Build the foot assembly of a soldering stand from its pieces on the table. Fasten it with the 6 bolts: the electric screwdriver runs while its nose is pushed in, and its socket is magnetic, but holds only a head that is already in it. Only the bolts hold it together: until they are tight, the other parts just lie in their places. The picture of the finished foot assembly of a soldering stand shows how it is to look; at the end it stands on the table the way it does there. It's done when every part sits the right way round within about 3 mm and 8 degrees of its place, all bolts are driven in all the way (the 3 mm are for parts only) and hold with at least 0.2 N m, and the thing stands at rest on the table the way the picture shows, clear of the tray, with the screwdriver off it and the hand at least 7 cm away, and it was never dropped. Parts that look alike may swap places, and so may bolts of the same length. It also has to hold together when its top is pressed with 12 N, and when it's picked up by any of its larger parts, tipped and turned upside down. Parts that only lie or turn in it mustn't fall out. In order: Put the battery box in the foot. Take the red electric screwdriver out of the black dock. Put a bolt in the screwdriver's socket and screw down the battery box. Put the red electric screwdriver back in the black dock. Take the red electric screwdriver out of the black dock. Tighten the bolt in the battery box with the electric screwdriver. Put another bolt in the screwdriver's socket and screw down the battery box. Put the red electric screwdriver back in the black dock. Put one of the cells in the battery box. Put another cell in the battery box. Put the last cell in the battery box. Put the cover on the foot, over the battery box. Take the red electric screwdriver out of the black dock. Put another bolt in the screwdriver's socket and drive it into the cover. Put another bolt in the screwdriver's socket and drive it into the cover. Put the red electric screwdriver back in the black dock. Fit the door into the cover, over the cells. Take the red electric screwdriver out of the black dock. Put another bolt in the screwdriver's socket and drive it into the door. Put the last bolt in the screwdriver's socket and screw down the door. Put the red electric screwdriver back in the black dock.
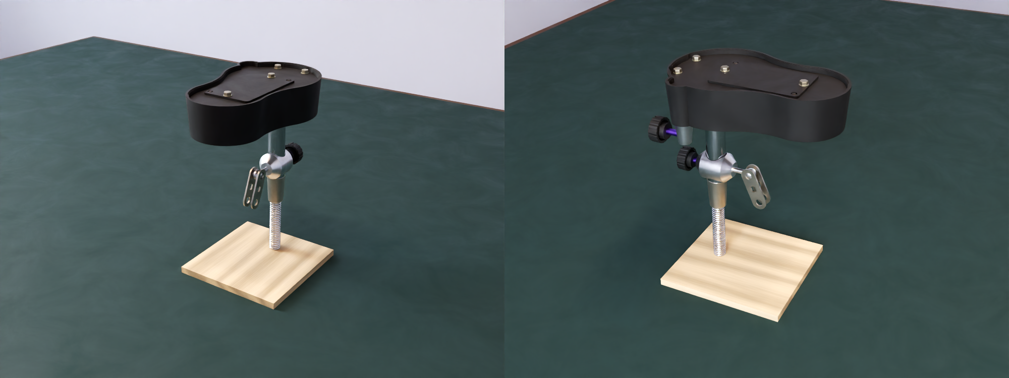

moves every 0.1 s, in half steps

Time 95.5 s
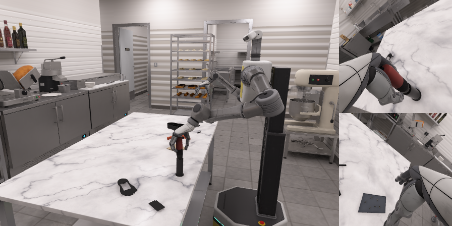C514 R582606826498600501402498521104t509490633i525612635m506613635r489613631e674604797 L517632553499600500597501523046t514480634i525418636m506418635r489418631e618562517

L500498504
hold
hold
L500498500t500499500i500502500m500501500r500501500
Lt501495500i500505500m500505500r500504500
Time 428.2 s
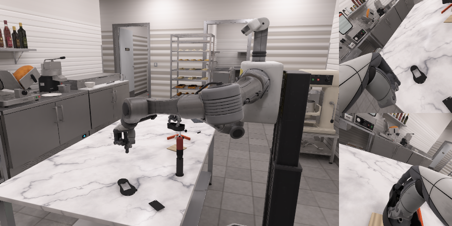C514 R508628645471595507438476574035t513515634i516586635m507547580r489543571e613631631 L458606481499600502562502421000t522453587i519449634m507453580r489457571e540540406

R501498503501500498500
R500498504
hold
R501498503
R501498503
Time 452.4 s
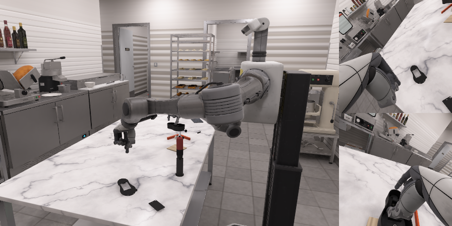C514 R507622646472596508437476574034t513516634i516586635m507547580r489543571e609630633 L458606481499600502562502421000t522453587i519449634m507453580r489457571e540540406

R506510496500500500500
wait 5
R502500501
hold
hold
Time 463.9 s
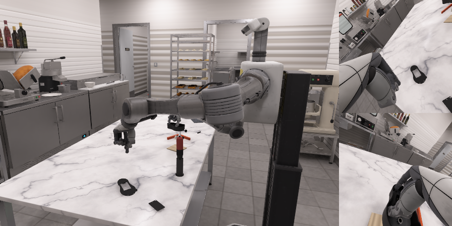C514 R508628645472596507437476574031t513518634i516584635m507547581r489543571e612631631 L458606481499600502562502421000t522453587i519449634m507453580r489457571e540540406

Rt500500499
Rt500499500
hold
hold
hold
hold
hold
hold
Rt500499500
hold
hold
hold
hold
hold
Rt500498500
hold
hold
hold
hold
hold
Rt500499500
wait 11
Rt500501500i500499500
hold
Rt500506500i500494500m500500497r500500498
Rr500500497
Rt500505500m500500496r500500497
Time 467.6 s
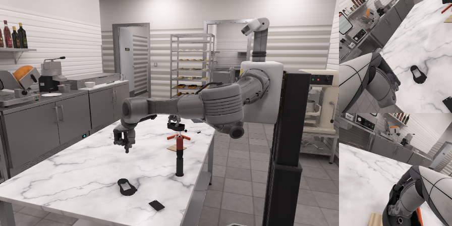C514 R507628645472596507437476573026t514521634i516579635m507547578r489544570e612631631 L458606481499600502562502421000t522453587i519449634m507453580r489457571e540540406

Rt500499500i500501500m500500502r500500502
Rt500500499i500499500
Rt500505499i501494499m500500501r500500501
Rt500506499m500500497r500500497
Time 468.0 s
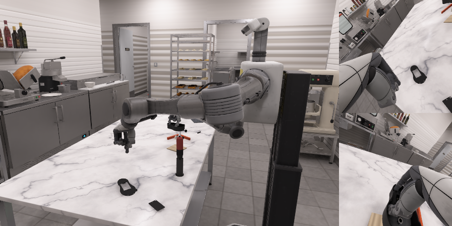C514 R507628645472596507437476573025t514522634i516578635m507547579r489543571e612631631 L458606481499600502562502421000t522453587i519449634m507453580r489457571e540540406

Rt500505500
Rt500505500m500500497r500500497
Rm500500497r500500497
Rt500506499i500495499m500500497r500500497
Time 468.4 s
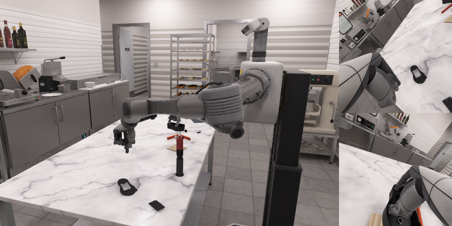C514 R508628645472596507437476573025t514522634i517578635m507547575r489543566e612631631 L458606481499600502562502421000t522453587i519449634m507453580r489457571e540540406

Rt500506499m500500497r500501498
Rt500505499m500501498r500501498
Rt500505499r500501499
Rt500505499
Rt500505499
hold
R502496501
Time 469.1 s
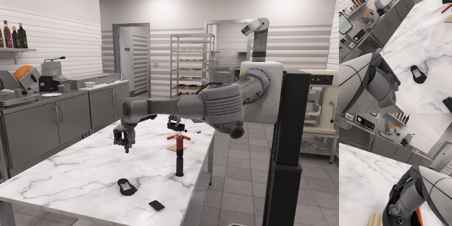C514 R507628645472596507437476573025t514522634i516578635m507548572r489545564e612631631 L458606481499600502562502421000t522453587i519449634m507453580r489457571e540540406

R502492501
R502490501t500505500
R504486502
R503486503496498500500
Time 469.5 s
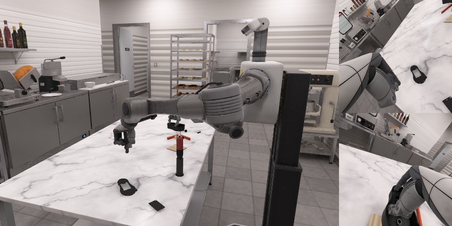C514 R507626645472596507437476573025t514522634i516578635m507548572r489545564e611630631 L458606481499600502562502421000t522453587i519449634m507453580r489457571e540540406

R505488504490496502500t500506499i501495500
R507490508483494503500t500506499
R508494510473490506500t500506499e512496517
R509496513467488505500t500505499
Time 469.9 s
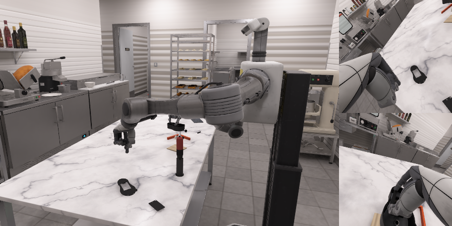C514 R508624646470595494434483573025t514522634i517579636m507548572r489545564e612630633 L458606481499600502562502421000t522453587i519449634m507453580r489457571e540540406

R509498513466486507500t500505499
R509498513466486507500t500505499i500494499
R510500511466486507500t500505499
R510500511466488507500t500505499
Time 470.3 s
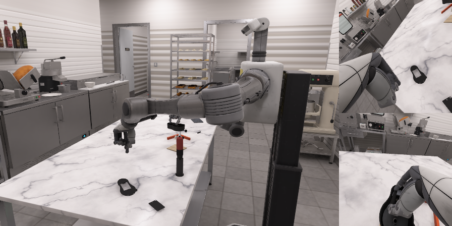C514 R509624647468589468427498568025t514522634i516578636m507548572r489545564e616629636 L458606481499600502562502421000t522453587i519449634m507453580r489457571e540540406

R510502511469488506500t500505499
R509502509476490505500t500505499
R506502507488494503500t500505499
R505500504495498502500t500505499
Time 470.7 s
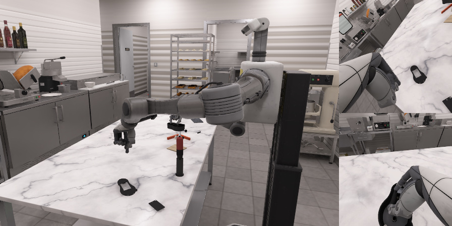C514 R511625648468581451422506562025t514522634i516578635m507548572r489545564e619628639 L458606481499600502562502421000t522453587i519449634m507453580r489457571e540540406

R504500502497500501500t500505499
Rt500505500
Rt500505500
Rt500505499
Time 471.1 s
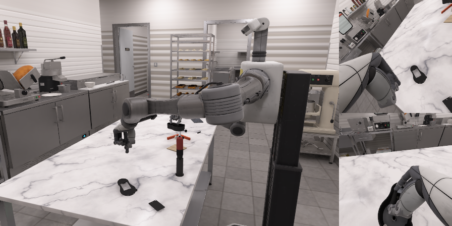C514 R511625648467581450422507562025t514522634i516578635m507548572r489545564e620629639 L458606481499600502562502421000t522453587i519449634m507453580r489457571e540540406

Rt500506499
Rt500506499
Rt500505499
Rt500505499
Rt500505499
Rt500505499
Rt500505499
Rt500505500
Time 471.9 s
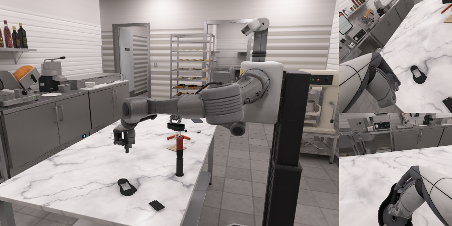C514 R511625648467581451422507562025t514522633i516578635m507548572r489545564e620629639 L458606481499600502562502421000t522453587i519449634m507453580r489457571e540540406

Rt500505500
Rt500506499
Rt500506499
Rt500506499
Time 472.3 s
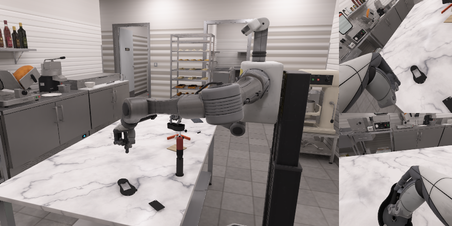C514 R511625648467581451422507562025t514522634i516578635m507548572r489545564e619629639 L458606481499600502562502421000t522453587i519449634m507453580r489457571e540540406

Rt500505499
Rt500505499
Rt500505499
Rt500506499
Rt500506499
Rt500505499
Rt499505500
Rt499505500
Rt499506499
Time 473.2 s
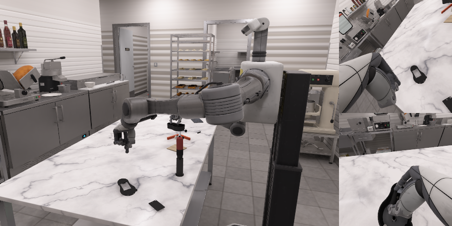C514 R511625648467581451422507562025t514522634i516578635m507548572r489545564e620629639 L458606481499600502562502421000t522453587i519449634m507453580r489457571e540540406

Rt500506499
Rt499506499i501495499
Rt499505499
Rt499505499
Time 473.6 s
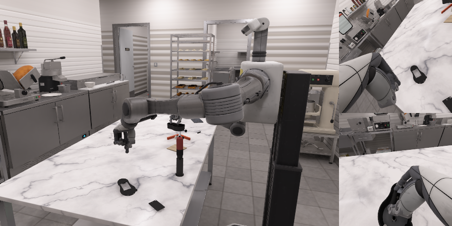C514 R511625648467581451422507562025t514522634i516578635m507548572r489545564e620629639 L458606481499600502562502421000t522453587i519449634m507453580r489457571e540540406

Rt499505499
Rt499506499
Rt499506499
Rt499506499
Rt499506499
Rt499506499
Rt499506499
Rt499506499
Rt499505499
Rt499505499
Rt499505499
Rt499506499
Rt499506499
Rt499506499
Rt500506499
Rt500506499
Rt500505499
Rt500505499
Rt500505500
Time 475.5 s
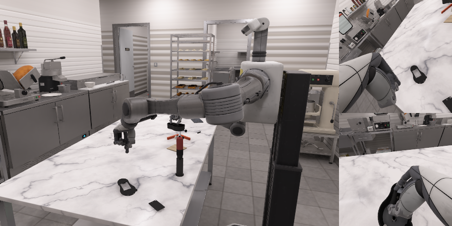C514 R511625648467581451422507562025t514522633i516578635m507548572r489545564e620629639 L458606481499600502562502421000t522453587i519449634m507453580r489457571e540540406

Rt500505500
Rt500506500
Rt500506499
Rt500506499
Rt500506499
Rt500505499
Rt500505499
Rt500505499
Rt500506499
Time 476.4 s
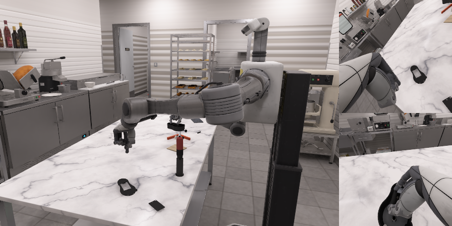C514 R511625648467581451422507562025t514522634i516578635m507548572r489545564e620629639 L458606481499600502562502421000t522453587i519449634m507453580r489457571e540540406

Rt500506499
Rt500505499
Rt500505499
Rt500505499
Rt500506499
Rt500506499
Rt500505500
Rt500505500
R502502501503502503500t500506499
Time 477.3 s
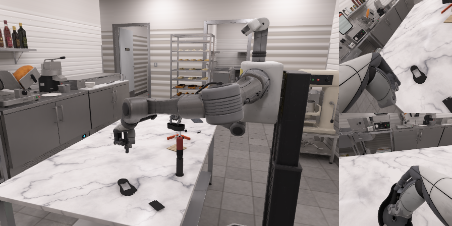C514 R511625648467581451422507562025t514522634i516578635m507548572r489545564e620629639 L458606481499600502562502421000t522453587i519449634m507453580r489457571e540540406

R501506503508502510500t500506499
R502508501508502510500t500506499
R504508500t500505499
R504508500t500505499
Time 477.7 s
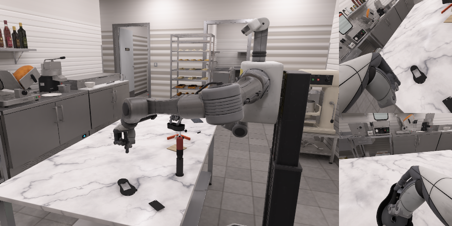C514 R511626648463581455423500564025t514522634i516578635m507548572r489545564e622630635 L458606481499600502562502421000t522453587i519449634m507453580r489457571e540540406

R502506501t500505499
R502504501t500505499
Rt500506499
R504500502t500506499
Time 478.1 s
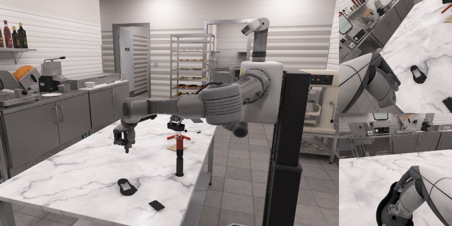C514 R511627648463581455423500564025t514522634i516578635m507548572r489545564e623630635 L458606481499600502562502421000t522453587i519449634m507453580r489457571e540540407

Rt500505499
Rt500505500
Rt500505500
hold
Rt500506499
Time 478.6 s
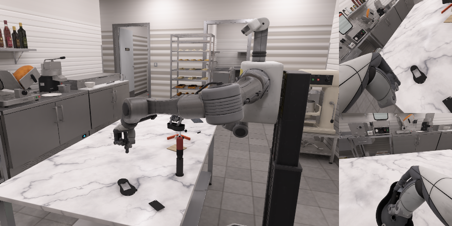C514 R511627648463581455423500564025t514522634i516578635m507548572r489545564e623630635 L458606481499600502562502421000t522453587i519449634m507453580r489457571e540540406

Rt500506499
Rt501512498i501489498
Rt501516497i502485497m500500499r500501499
Rt501507499i501493499
Rt500499500i500501500m500500501r500499500
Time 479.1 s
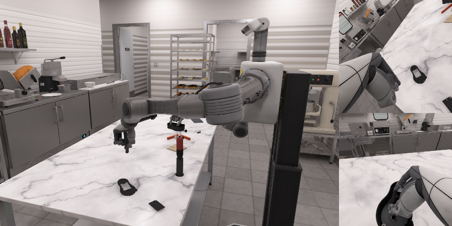C514 R511627648463581455423500564024t514523634i517578635m507548571r489546563e623630635 L458606481499600502562502421000t522453587i519449634m507453580r489457571e540540406

Rm500500501r500499501
Rt500498500i500501500
Ri500501500
Rt500498500i500502500
hold
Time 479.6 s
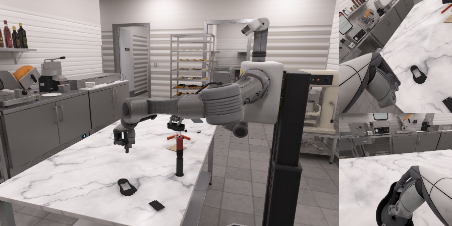C514 R511627648463581455423500564028t514520634i517580635m507548572r489545564e623630635 L458606481499600502562502421000t522453587i519449634m507453580r489457571e540540406

hold
Rm500499503r500499503
Rm500499505r500499505
Rm500499506r500499505
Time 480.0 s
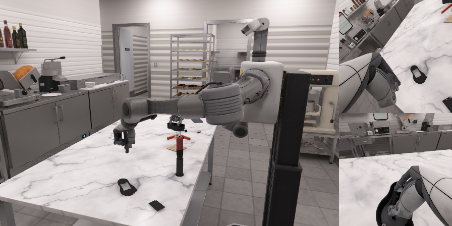C514 R511627648463581455423500564029t513519634i517581635m507547575r490544567e623630635 L458606481499600502562502421000t522453587i519449634m507453580r489457571e540540406

R502498501r500500504
R502492501m500500503
R501484503i500501500
R506476507
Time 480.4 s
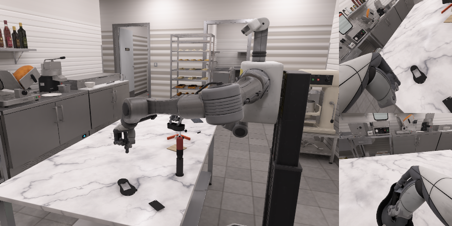C514 R511626648463581455423500564029t513519634i517582635m507547580r489544571e622630635 L458606481499600502562502421000t522453587i519449634m507453580r489457571e540540406

R512470512
R524472524t500499500i500501500
R536482538502498501500
R537490541t500498500i500502500
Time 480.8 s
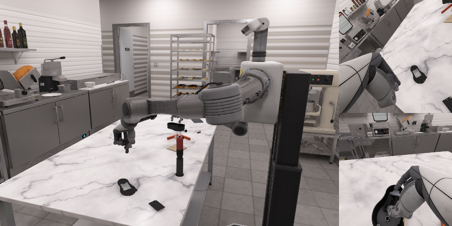C514 R515621653463581455423499563030t513519634i516583635m507547580r489544571e625628640 L458606481499600502562502421000t522453587i519449634m507453580r489457571e540540406

R529492533499498502500t500499500
R518494519
R509498509500498500500
hold
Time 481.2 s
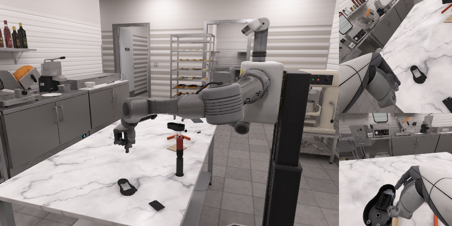C514 R519620657463581455422499562032t513518634i516584635m507547580r489544571e628627643 L458606481499600502562502421000t522453587i519449634m507453580r489457571e540540406

hold
R502498501
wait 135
Rt501503499i500497501
Rt503515492i500488502
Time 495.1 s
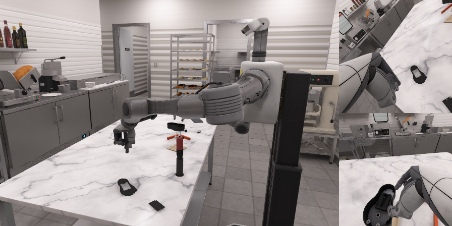C514 R519620657463581455422499562029t514520633i516583636m507547580r489544571e628627643 L458606481499600502562502421000t522453587i519449634m507453580r489457571e540540407

Rt507528473i501479501
Rt507524462i502474499
Rt505513464
hold
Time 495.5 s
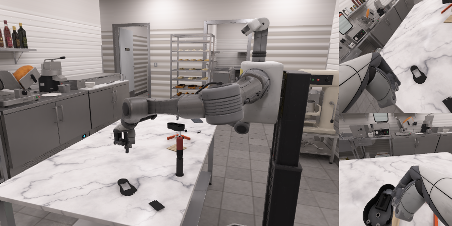C514 R519620657463581455422499562000t522548592i518556636m507547580r489544571e628627643 L458606481499600502562502421000t522453587i519449634m507453580r489457571e540540407

Rt501500491i500495499
Ri500497499
Ri500497499
hold
hold
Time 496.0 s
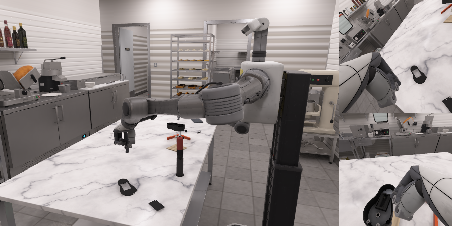C514 R519620657463581455422499562000t522548587i519551634m507547580r489544571e628627643 L458606481499600502562502421000t522453587i519449634m507453580r489457571e540540407

R494502495514504502500
R482504487531510503500
R472506479544514504500
R468504474551516508500
